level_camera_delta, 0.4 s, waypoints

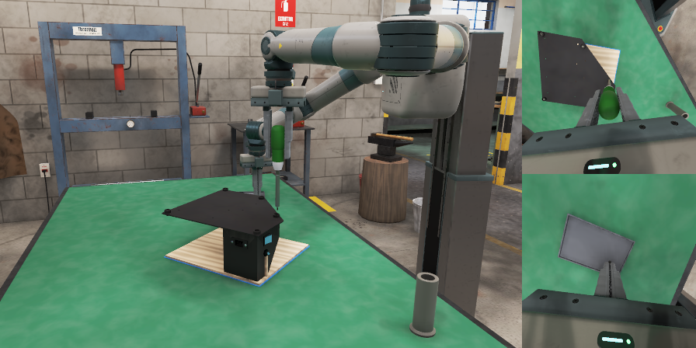R -15 471 1588, 1 100 0, 97 -1 26, 2. L 43 195 1023, 0 100 0, 97 0 -24, 36. Base. Camera 486, 0 24 97, 100 0 0

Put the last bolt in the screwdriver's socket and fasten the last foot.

R500501500500500500498 L497506491500501500490 B500500500
